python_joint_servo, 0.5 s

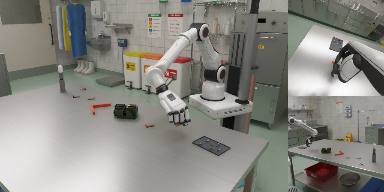R joints -20 32 92 20 80 -117, 509 318 45, -23 -4 -97, -14 99 0, 0, tips 25 52 155, 26 81 157, 10 63 92, -14 60 82, -31 58 75. Torso joints 380. Base. Camera 1128 1302 598, -37 -87 -33, -92 39 -1
arm.servo_j([-0.345, 0.551, 1.610, 0.344, 1.398, -2.050])
arm.gripper.move(0.000)
arm.move_thumb(0.025, 0.052, 0.155)
arm.move_index(0.026, 0.081, 0.157)
arm.move_middle(0.010, 0.063, 0.092)
arm.move_ring(-0.014, 0.060, 0.082)
arm.move_little(-0.031, 0.058, 0.075)
torso.move(0.380)
base.move(0.000, 0.000, 0.000)

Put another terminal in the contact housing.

arm.servo_j([-0.234, 0.478, 1.623, 0.313, 1.392, -2.003])
arm.move_thumb(0.024, 0.054, 0.154)
arm.move_index(0.026, 0.077, 0.155)
arm.move_middle(0.009, 0.062, 0.098)
arm.move_ring(-0.014, 0.058, 0.087)
arm.move_little(-0.030, 0.057, 0.079)
